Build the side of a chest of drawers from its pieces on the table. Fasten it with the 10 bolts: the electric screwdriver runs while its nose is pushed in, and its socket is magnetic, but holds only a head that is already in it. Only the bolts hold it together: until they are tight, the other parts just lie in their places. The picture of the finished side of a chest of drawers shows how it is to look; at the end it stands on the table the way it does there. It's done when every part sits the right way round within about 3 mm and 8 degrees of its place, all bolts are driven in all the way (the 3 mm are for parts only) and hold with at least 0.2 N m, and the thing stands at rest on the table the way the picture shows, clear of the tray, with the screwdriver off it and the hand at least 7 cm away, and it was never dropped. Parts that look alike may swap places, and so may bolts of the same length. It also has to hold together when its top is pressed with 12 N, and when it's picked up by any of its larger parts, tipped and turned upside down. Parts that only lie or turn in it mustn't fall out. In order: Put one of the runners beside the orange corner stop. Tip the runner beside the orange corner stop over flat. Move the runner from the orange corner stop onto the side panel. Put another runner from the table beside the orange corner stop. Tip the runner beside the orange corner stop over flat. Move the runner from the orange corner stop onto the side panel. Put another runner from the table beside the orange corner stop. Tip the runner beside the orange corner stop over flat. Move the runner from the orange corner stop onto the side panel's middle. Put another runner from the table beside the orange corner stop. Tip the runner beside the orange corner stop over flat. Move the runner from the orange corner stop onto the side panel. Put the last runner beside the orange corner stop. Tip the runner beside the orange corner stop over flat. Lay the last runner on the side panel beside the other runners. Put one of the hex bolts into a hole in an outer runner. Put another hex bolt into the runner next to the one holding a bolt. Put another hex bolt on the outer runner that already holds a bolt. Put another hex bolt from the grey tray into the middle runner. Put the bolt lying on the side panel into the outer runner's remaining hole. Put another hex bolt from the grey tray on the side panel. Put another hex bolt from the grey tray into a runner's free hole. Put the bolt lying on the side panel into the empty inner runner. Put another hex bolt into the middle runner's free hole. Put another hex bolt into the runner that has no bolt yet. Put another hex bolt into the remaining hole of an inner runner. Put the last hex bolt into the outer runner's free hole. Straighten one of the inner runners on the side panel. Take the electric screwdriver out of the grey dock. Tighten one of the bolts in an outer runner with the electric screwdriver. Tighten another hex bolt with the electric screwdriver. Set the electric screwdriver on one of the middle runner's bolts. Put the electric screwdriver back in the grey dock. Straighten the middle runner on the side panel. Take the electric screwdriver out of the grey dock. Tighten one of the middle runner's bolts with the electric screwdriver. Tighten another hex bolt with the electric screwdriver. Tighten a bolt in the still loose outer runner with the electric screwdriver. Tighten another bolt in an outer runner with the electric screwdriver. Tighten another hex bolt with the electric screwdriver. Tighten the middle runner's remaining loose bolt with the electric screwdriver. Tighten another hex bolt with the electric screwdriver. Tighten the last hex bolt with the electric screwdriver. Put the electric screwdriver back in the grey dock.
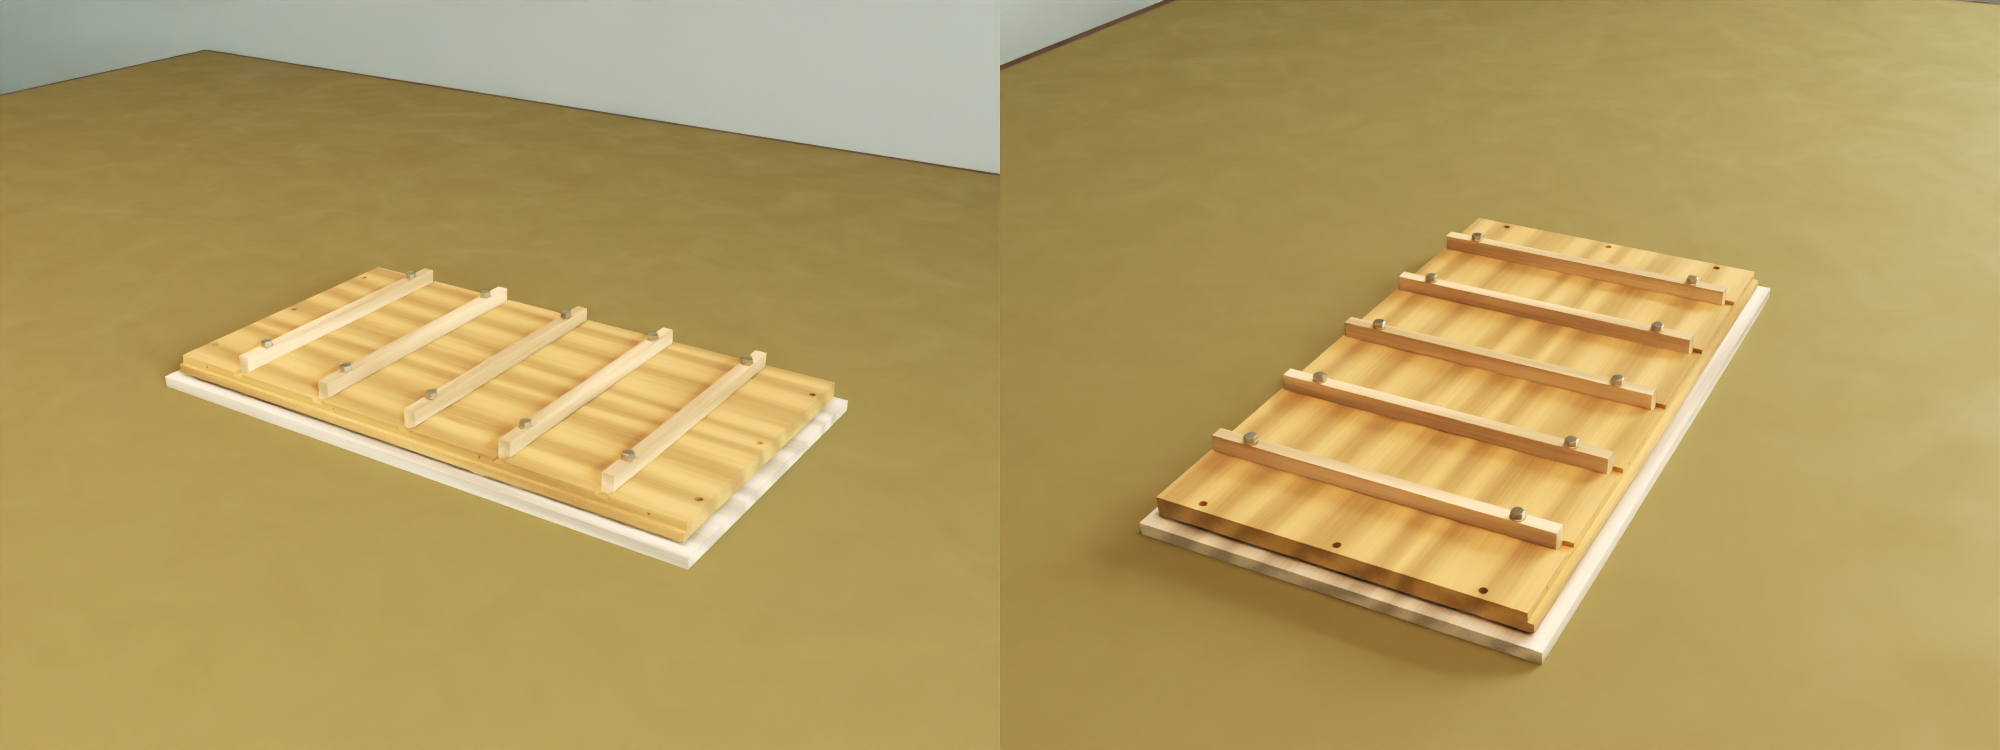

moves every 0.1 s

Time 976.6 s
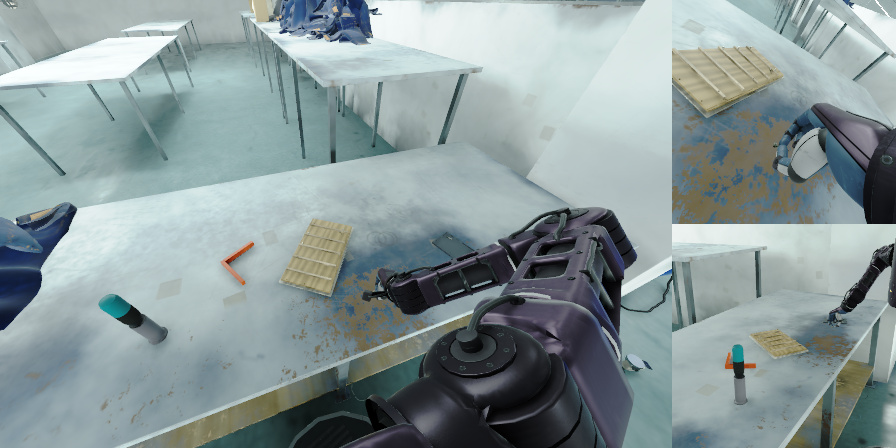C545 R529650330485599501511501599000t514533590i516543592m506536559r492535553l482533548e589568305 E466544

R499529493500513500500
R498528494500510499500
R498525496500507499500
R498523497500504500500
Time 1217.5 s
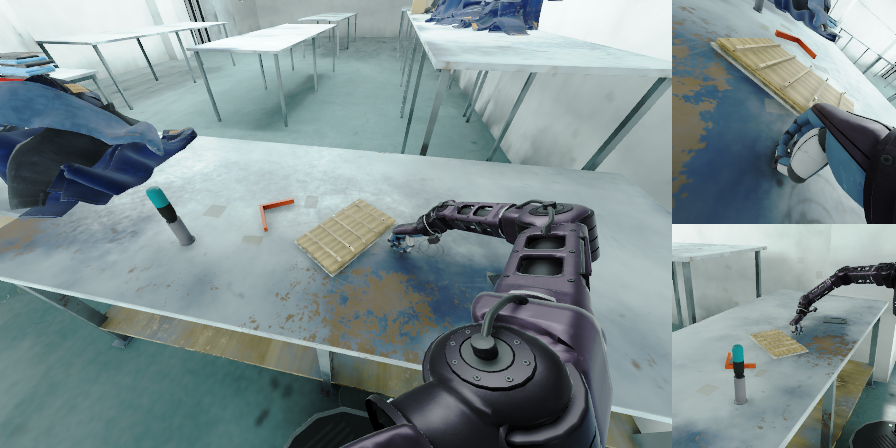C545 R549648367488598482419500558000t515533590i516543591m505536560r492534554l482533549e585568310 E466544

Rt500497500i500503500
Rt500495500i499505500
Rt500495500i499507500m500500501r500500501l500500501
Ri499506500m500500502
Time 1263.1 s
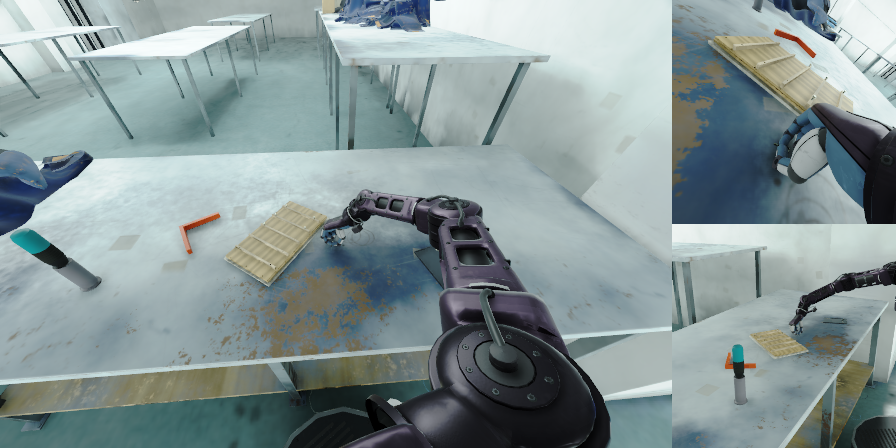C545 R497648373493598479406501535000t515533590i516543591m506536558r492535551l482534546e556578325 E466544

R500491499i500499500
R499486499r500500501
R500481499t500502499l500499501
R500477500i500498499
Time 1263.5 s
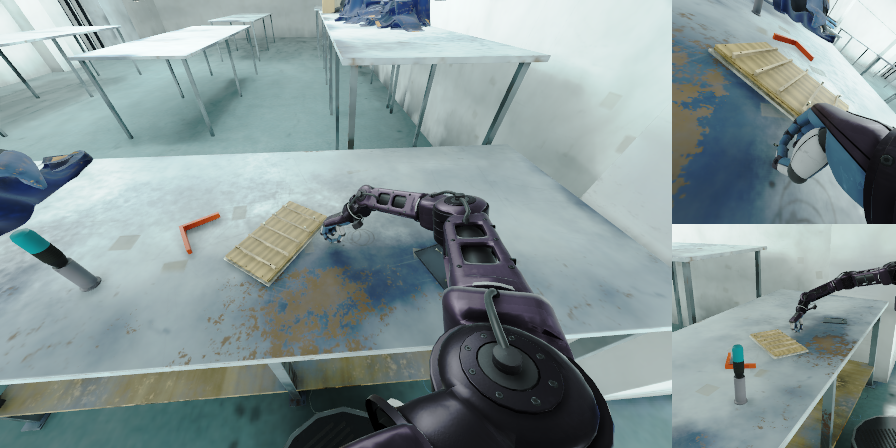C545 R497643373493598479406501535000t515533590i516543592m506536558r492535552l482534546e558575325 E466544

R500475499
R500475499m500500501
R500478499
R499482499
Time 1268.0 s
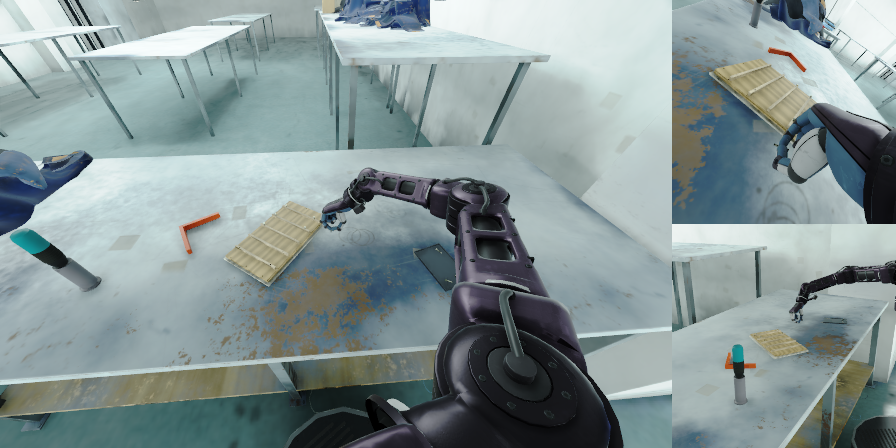C545 R497630373493598479406501535000t515532590i516543592m506536559r492535552l482533547e561569325 E466544

hold
Rt500502499
hold
hold
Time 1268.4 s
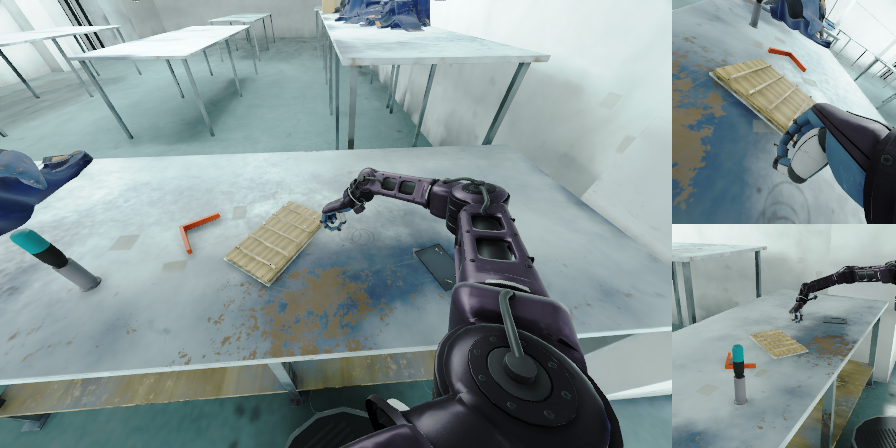C545 R497630373493598479406501535000t515533590i516543592m506536559r492535552l482533547e561569325 E466544

R498499499501499500500t500501500
R493499500503498501500
R488499500506496501500i500499499r500500501l500500501
R483499500510494501500m500500501
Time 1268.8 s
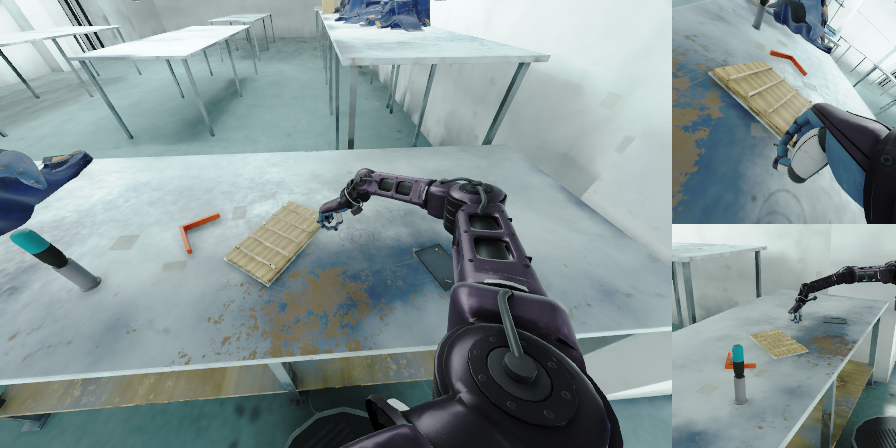C545 R494630373492598483405498532000t515533591i516543592m506536559r492535552l482533547e560569326 E466544

R479498500512492501500
R477497499514491501500
R475497498515490502500
R475497498516489502500r500500501
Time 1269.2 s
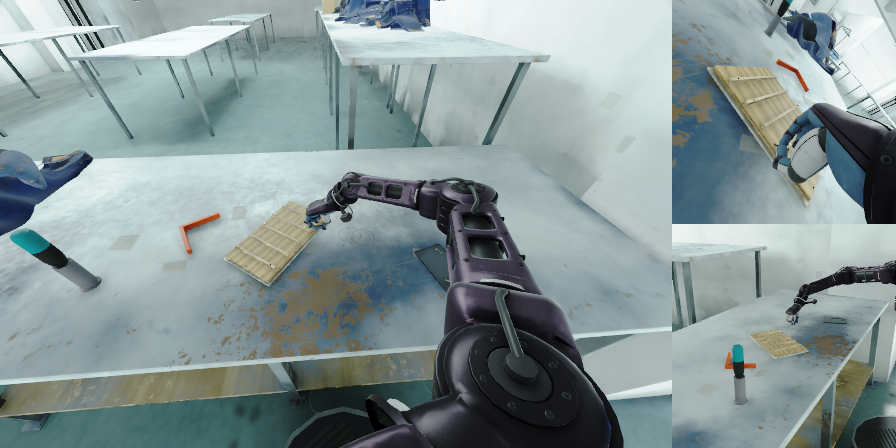C545 R484629374491600504402491517000t515533590i516544592m506536559r492535553l482533548e558570327 E466544

R475497498516490502500m500501501
R475498498516490502500
R475499498516490502500
R474500500516490502500l500500501
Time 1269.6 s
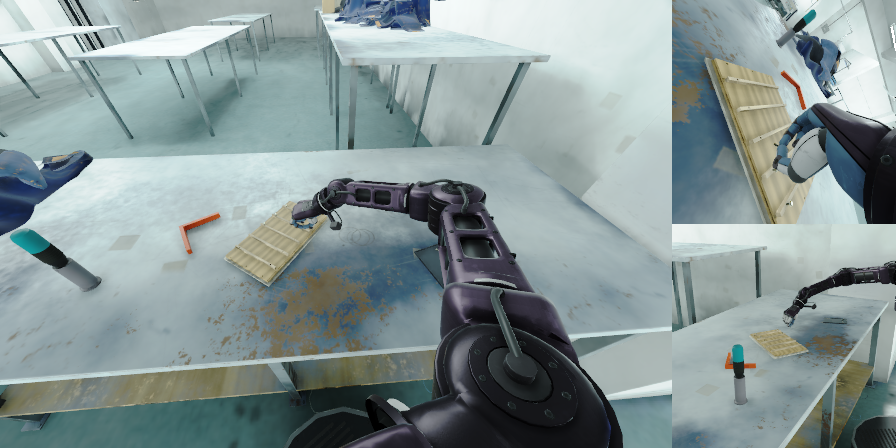C545 R473629374486596525401486499000t515533590i516544592m506537560r492535554l482533548e554571328 E466544

R473500501515490502500
R473499500515490501500
R475499499516490501500
R475499499516489502500
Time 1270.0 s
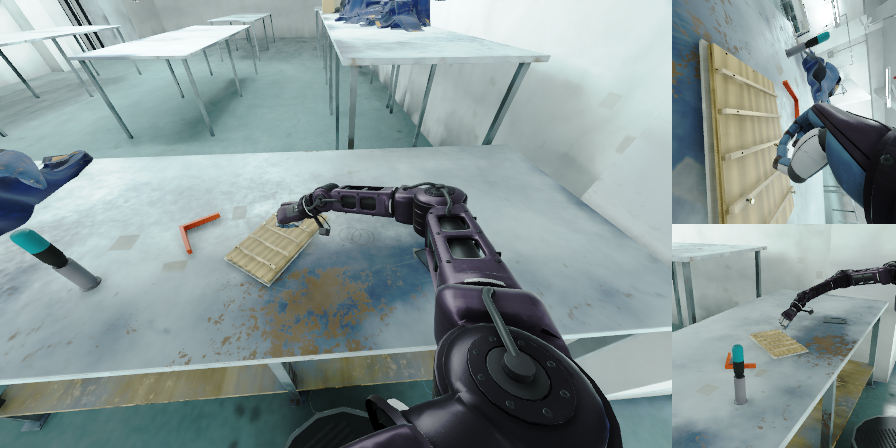C545 R463629375481589541402486484000t515533590i516544592m506537560r492535554l482533549e548573329 E466544

R476500499516490502500
R475500499516490502500
R475499499515490502500
R476499500515490502500
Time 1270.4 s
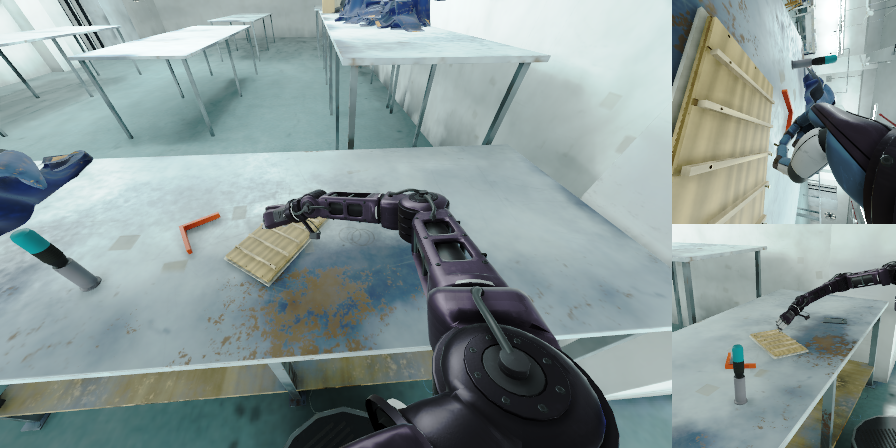C545 R451628376469576557407490464000t515533590i516544592m506537560r492535554l482533549e542577329 E466544

R477499500516490502500
R477499500516490502500
R476499500516490502500
R476500500516490501500
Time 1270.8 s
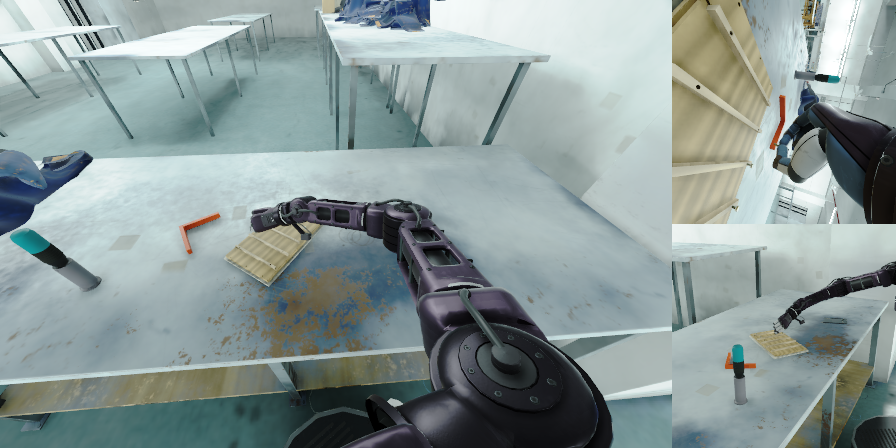C545 R441628377458561568414497449000t515533590i516544592m506537560r492535554l482533549e535583328 E466544

R477501499515490501500
R480502499513491501500
R484503499510493501500
R488504499508495501500
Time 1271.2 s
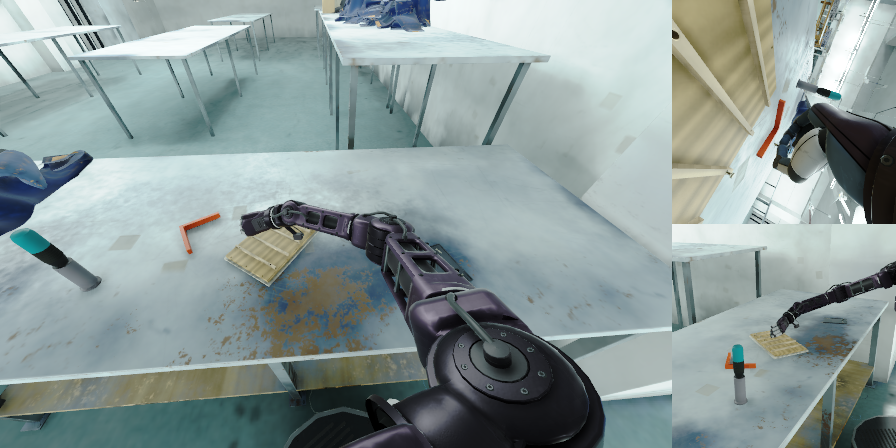C545 R433629377449548571420506440000t515533590i516544592m506537560r492535554l482533549e527589325 E466544

R492505499506497501500
R495503499
R498501499
hold
hold
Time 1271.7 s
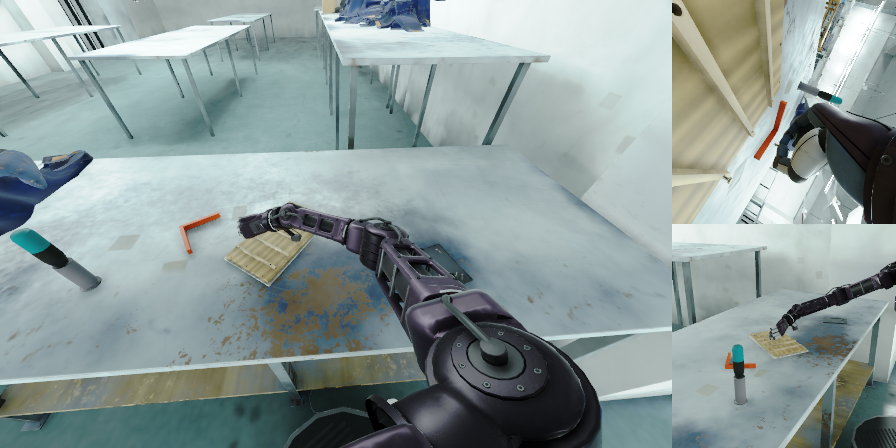C545 R431630377448545572422507438000t515533590i516544592m506537560r492535554l482533549e524592323 E466544

hold
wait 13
Ri500499500
hold
hold
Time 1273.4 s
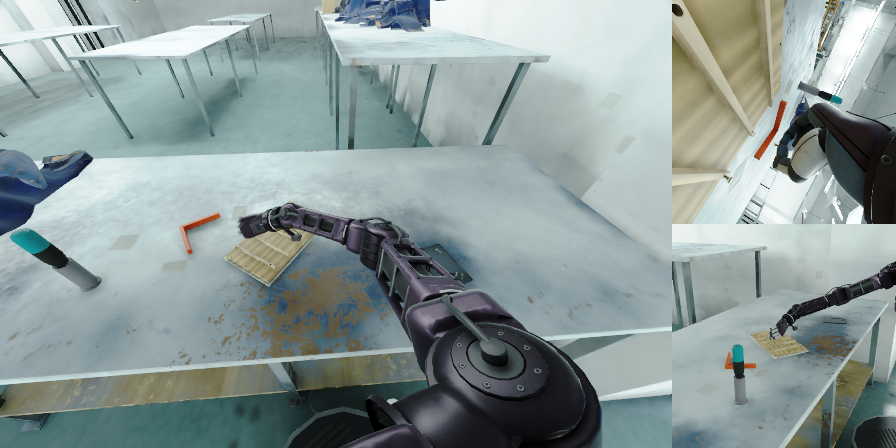C545 R431630377448545572421507439000t515533590i516544592m506537560r492535554l482533549e524592323 E466544

hold
hold
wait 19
R500503499
R500507499
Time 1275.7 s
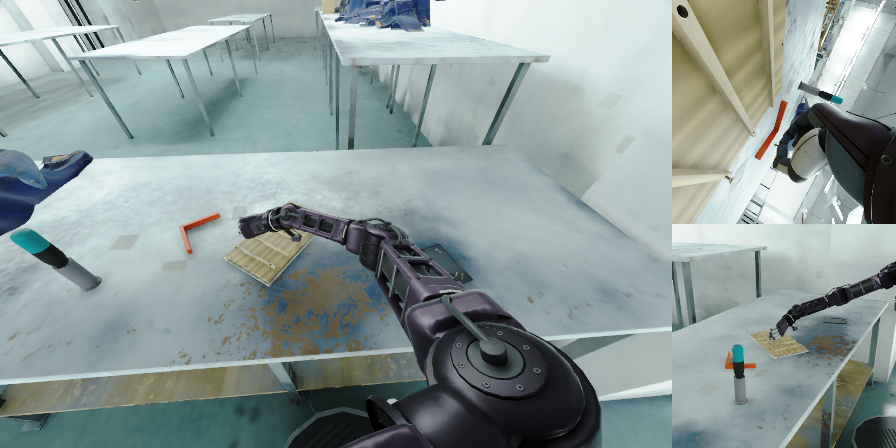C545 R431631377448545572421507439000t515533591i516544592m506537560r492535554l482533549e524592323 E466544

R499510498
R499512498
R499511498
R500509498
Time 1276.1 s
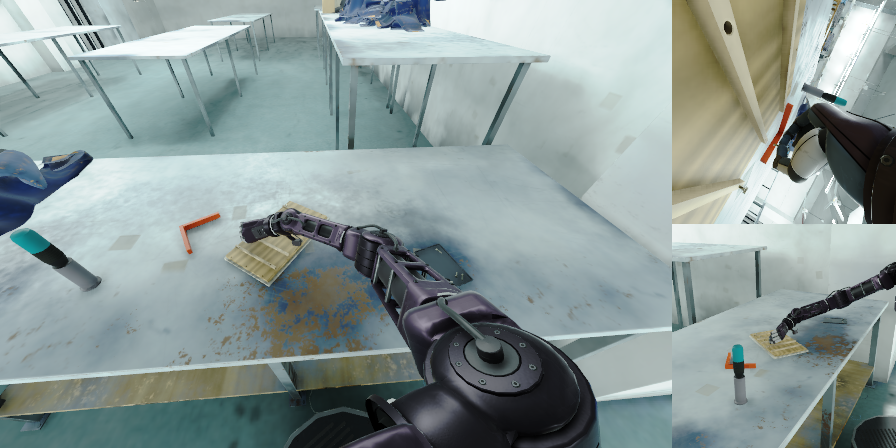C545 R431636377448545572421507439000t515533591i516544592m506537560r492535554l482533549e522595321 E466544

R500507498
R500505498500500500500
R500502499
hold
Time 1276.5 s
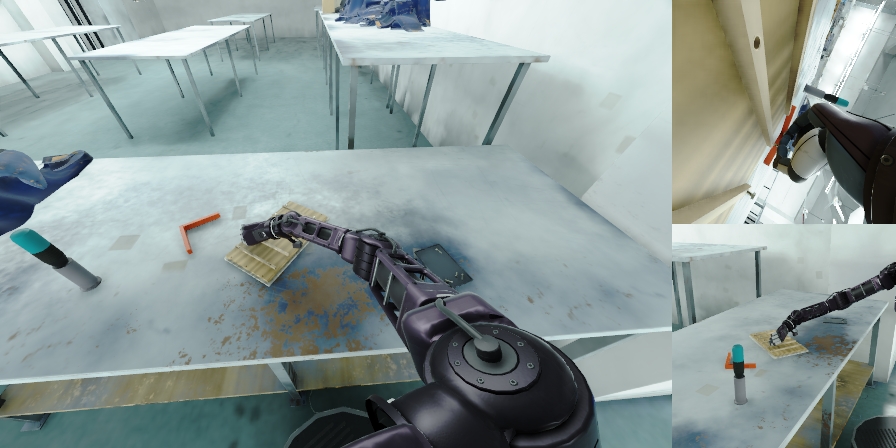C545 R431638377448545572421507439000t515533591i516544592m506537560r492535554l482533549e521597320 E466544

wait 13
R499500499
R498500499
hold
hold
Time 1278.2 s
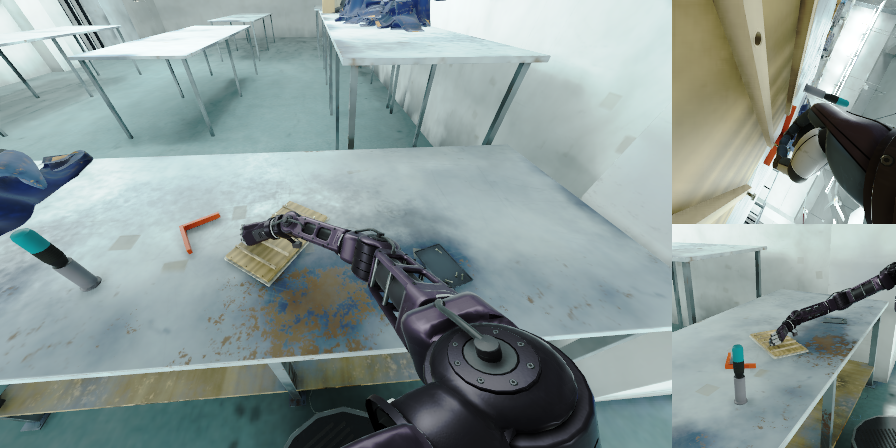C545 R431638377448545572421507439000t515533591i516544592m506537560r492535554l482533549e521597320 E466544

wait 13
Ri500499499
hold
hold
hold
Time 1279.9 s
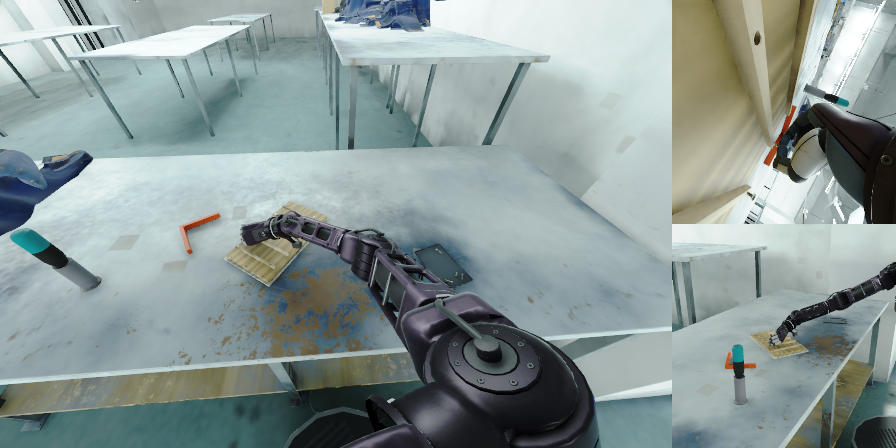C545 R431638377448545572421507439000t515533591i516544592m506537560r492535554l482533549e521597320 E466544

hold
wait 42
R502501499
R502502499
hold
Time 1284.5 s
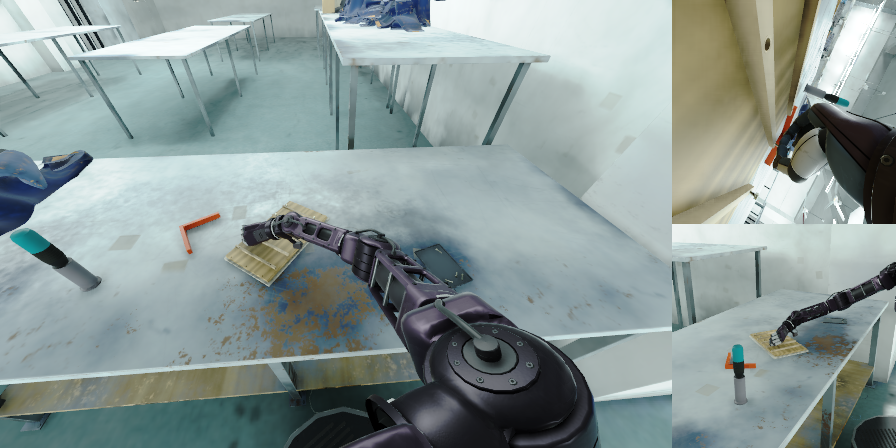C545 R432638377448545572421507439000t515533591i516543592m506537560r492535554l482533549e521597320 E466544

hold
hold
hold
hold
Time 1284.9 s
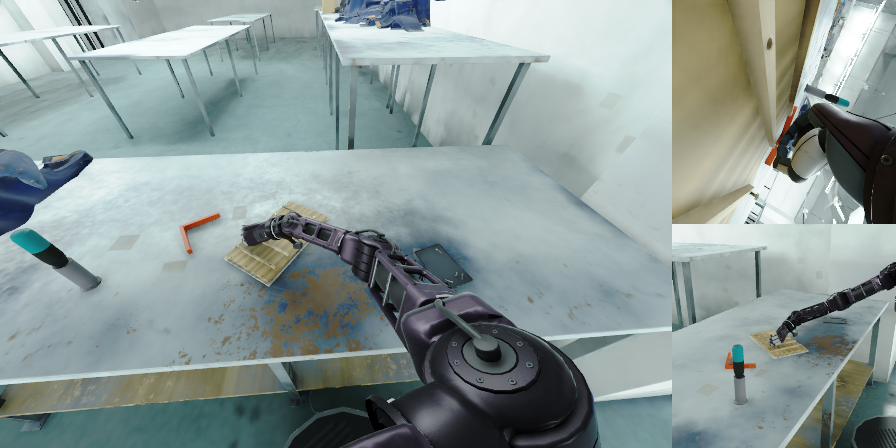C545 R432639377448545572421507439000t514533591i516543592m506537560r492534554l482533549e521597320 E466544

hold
hold
hold
hold
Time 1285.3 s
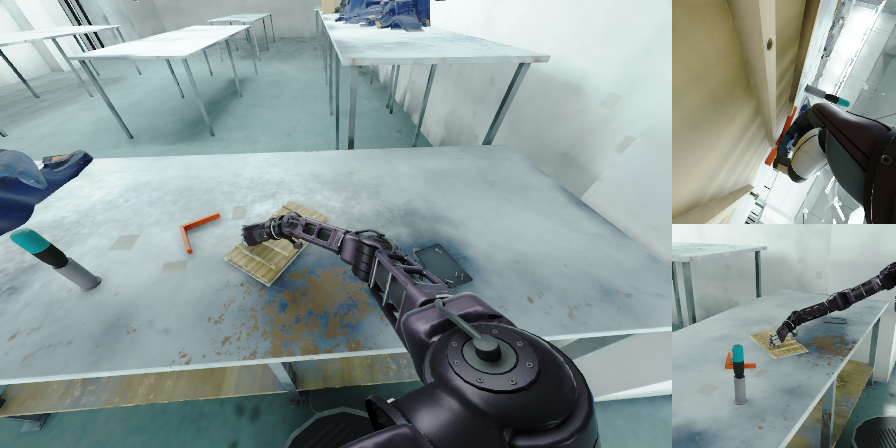C545 R432639377448545572421507439000t515533591i516543591m506537560r492534554l482533549e521597320 E466544

hold
hold
hold
hold
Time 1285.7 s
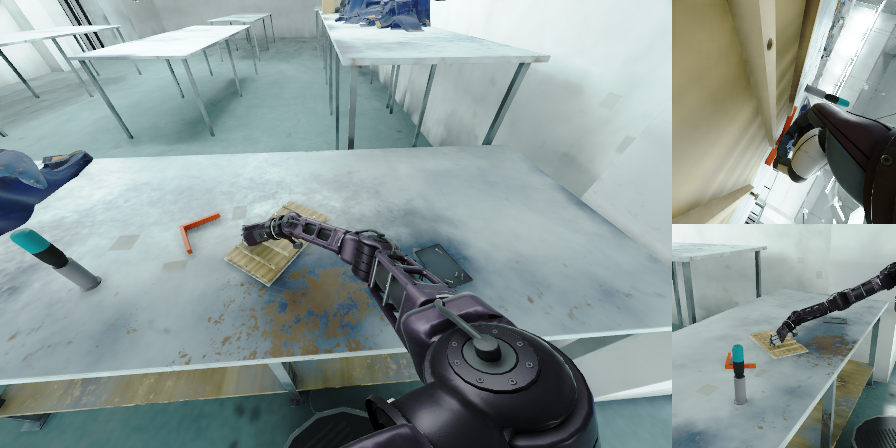C545 R432639377448545572421507439000t515533591i516543591m506537560r492534554l482533549e521597320 E466544

hold
hold
hold
hold
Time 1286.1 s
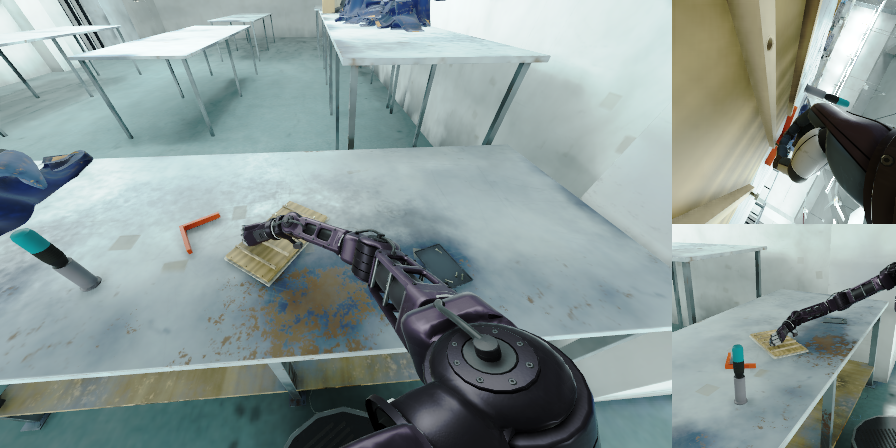C545 R432639377448545572421507439000t515533591i516543591m506537560r492534554l482533549e521597320 E466544

hold
hold
hold
hold
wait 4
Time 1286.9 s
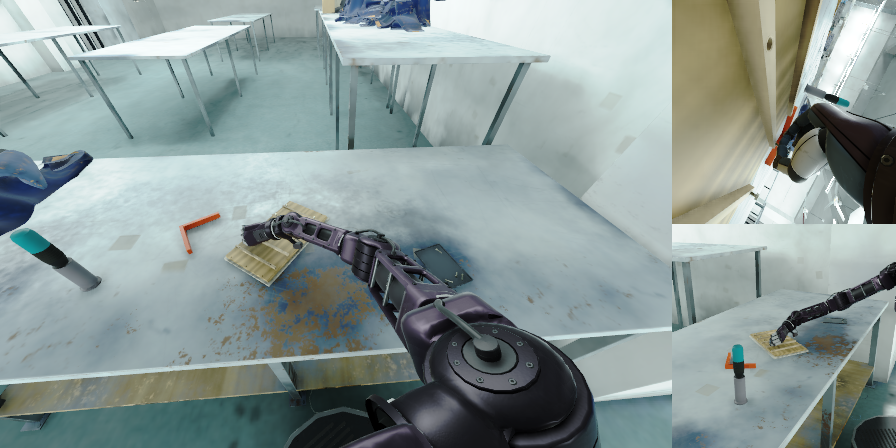C545 R432639377448545572421507439000t515533591i516543591m506537560r492534554l482533549e521597320 E466544

hold
hold
hold
hold
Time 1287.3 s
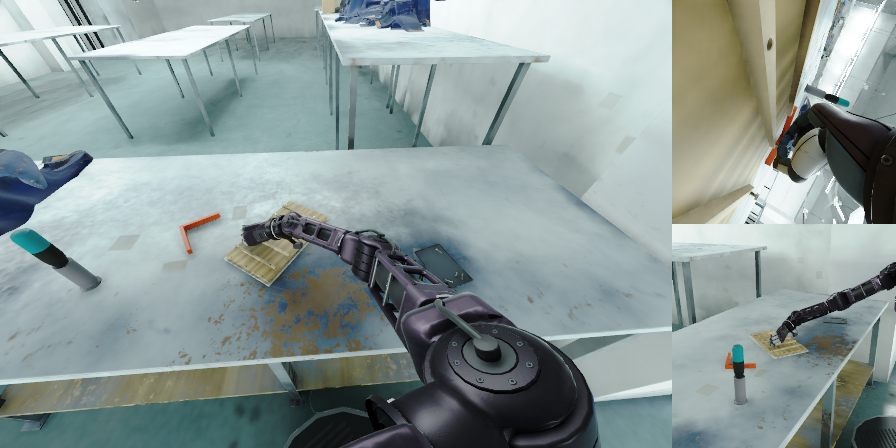C545 R432639377448545572421507439000t515533591i516543591m506537560r492534554l482533549e521597320 E466544

hold
hold
hold
hold
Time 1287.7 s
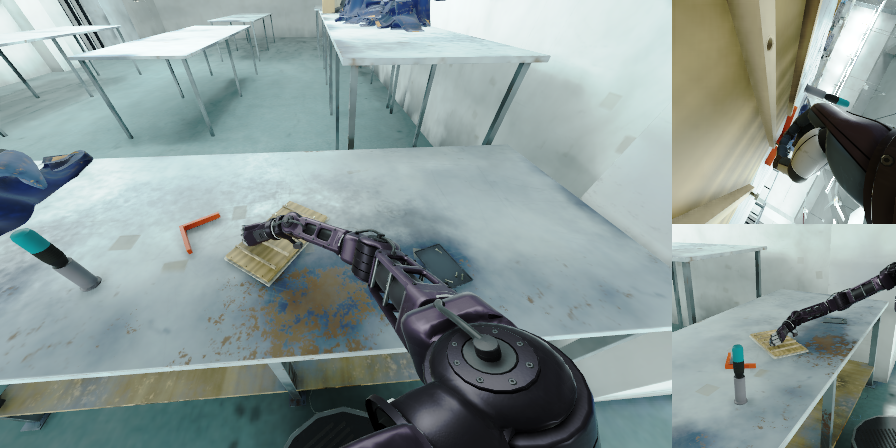C545 R432639377448545572421507439000t515533591i516543591m506537560r492534554l482533549e521597320 E466544

hold
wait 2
R500498499i500499499
R501495498l500500499
R501491498
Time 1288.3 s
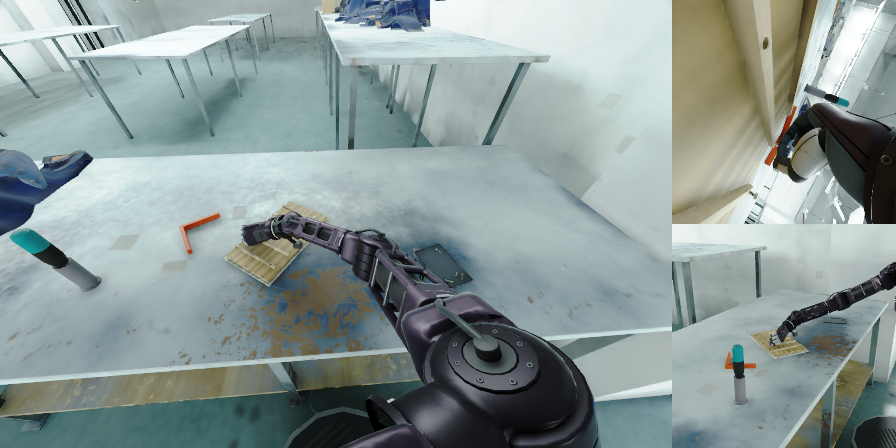C545 R432638377448545572421507439000t515533591i516543591m506537560r492534554l482533549e521597320 E466544

R500487499t500501499i500499500
R502483499498501500500
R506482498495503499500m500500499
R513486497492505499500
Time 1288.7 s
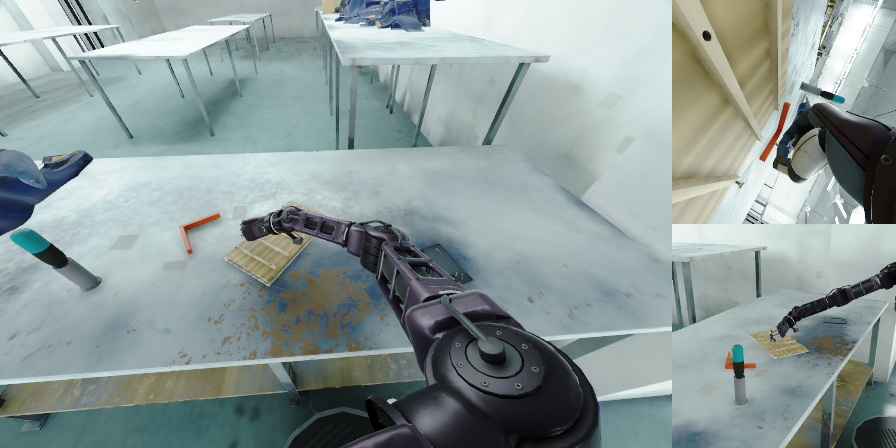C545 R433632377449548572420506440000t514533590i516543592m506537560r492534554l482533548e526592323 E466544

R520494497488508499500
R524498497485510499500
R524499497484510498500
R524498497484510498500
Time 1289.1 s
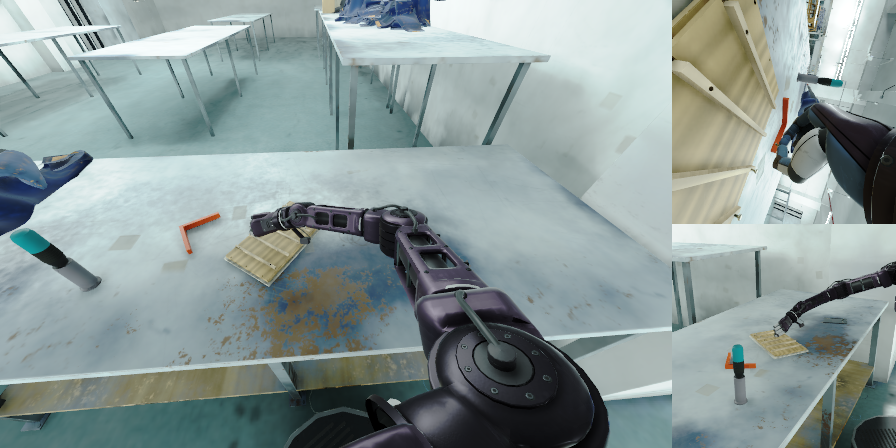C545 R441631376458560568414498449000t514533590i516543592m506537560r492534554l482533548e534584327 E466544

R525498496484510498500
R525499496484510498500
R523499496484510498500
R522499497484510498500
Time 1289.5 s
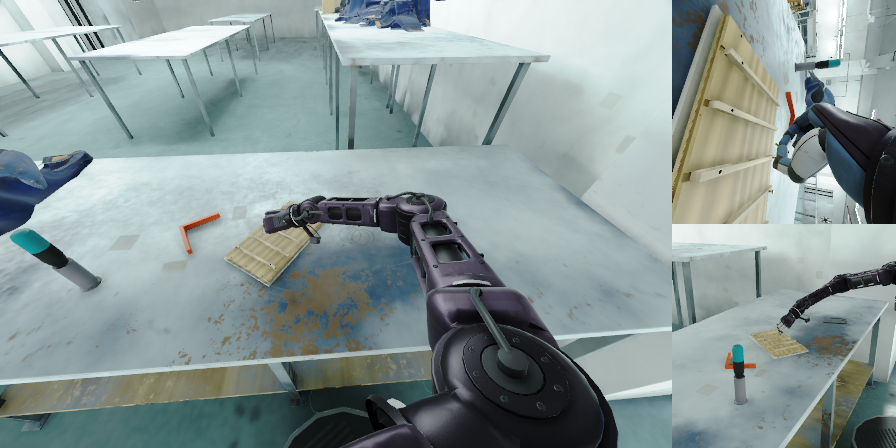C545 R453631375470577556407489465000t514533590i516543591m506537560r492534554l482533548e542577329 E466544

R524498497484511498500
R525498497484511499500
R525499498484510498500
R524498499485510498500
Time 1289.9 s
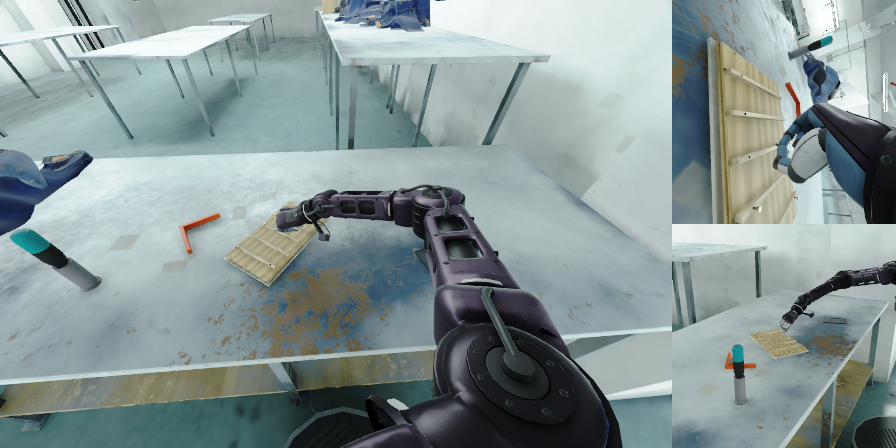C545 R464632374480589540402485483000t514533590i516543591m506537560r492534554l482533548e548574329 E466544

R525497500485510498500
R525499499484510498500
R525501499484510498500
R525500498485510498500
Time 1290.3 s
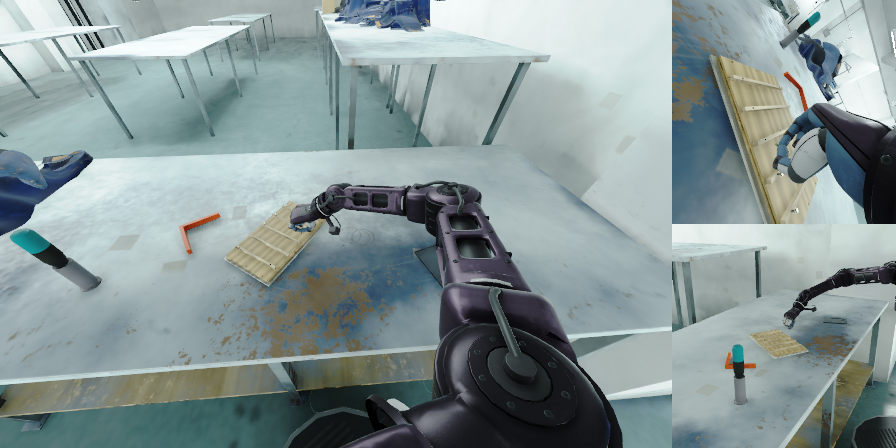C545 R474632373487597521401486501000t514533590i516543591m506537560r492534554l482533548e553571328 E466544

R526499497485511498500
R526500497484511498500
R525501499484510498500
R525502501485510499500
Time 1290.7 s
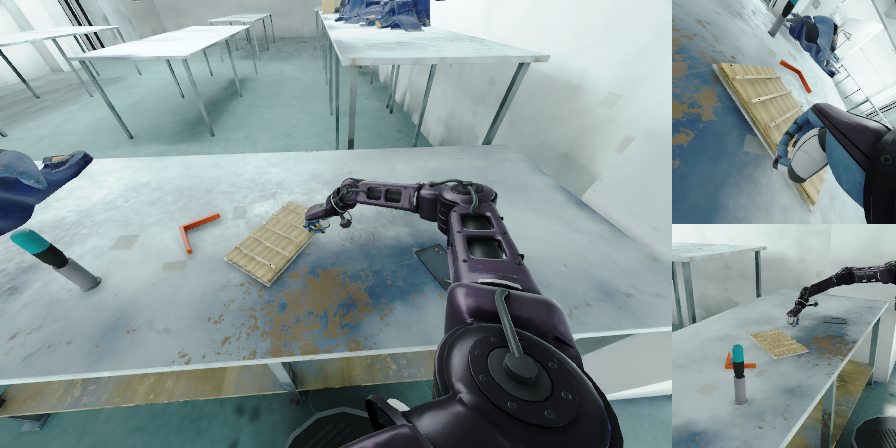C545 R485632372491600501402491519000t514533590i516543591m506537560r492534554l482533548e558570326 E466544

R525502501485510499500
R523504500486509498500
R518506499488508498500
R511510499492505499500
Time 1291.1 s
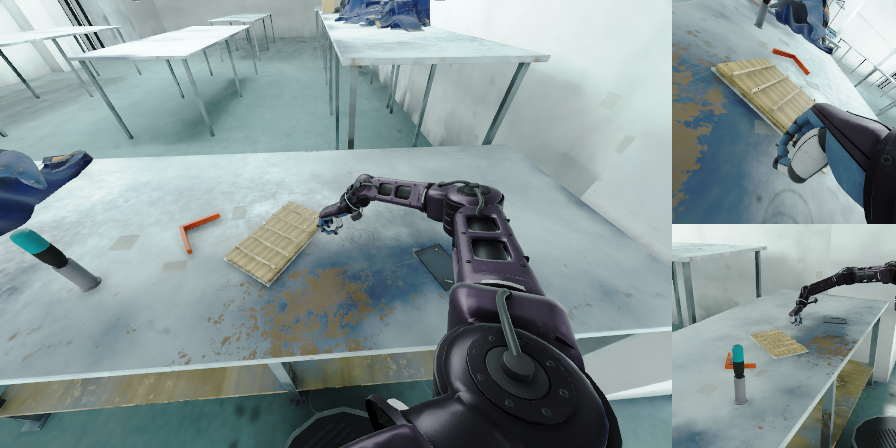C545 R494634372492598484405497531000t514533590i516543591m506537560r492534554l482533548e560570325 E466544

R505515499496502499500
R502518499
R500518499
R499517499
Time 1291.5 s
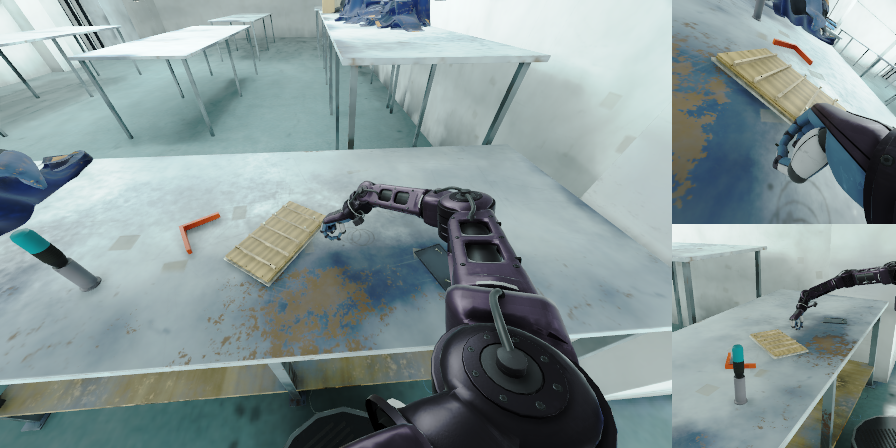C545 R497641372492597478406500535000t514533590i516543591m506537560r492534554l482533548e558574325 E466544

R499515499
R499512499
R499509499
R499505499
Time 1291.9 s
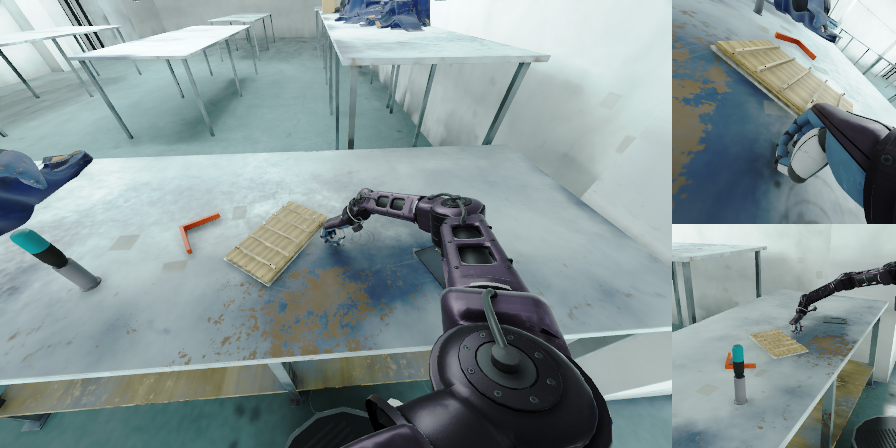C545 R496647372492597478406500535000t514533590i516543591m506537560r492534554l482533548e556577325 E466544

hold
hold
hold
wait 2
Rt500501500
